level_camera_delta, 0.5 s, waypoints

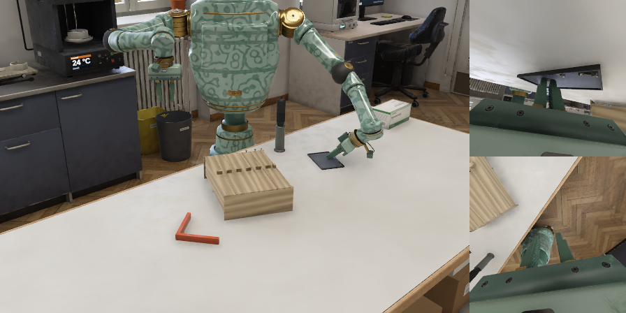R -249 542 1720, 0 100 0, -100 0 -1, 32. L 382 816 1817, -64 68 35, -48 0 -87, 6. Base. Camera 834, 0 41 91, 100 0 0

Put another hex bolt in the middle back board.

R500500500 L494467499500502497494 B500500500
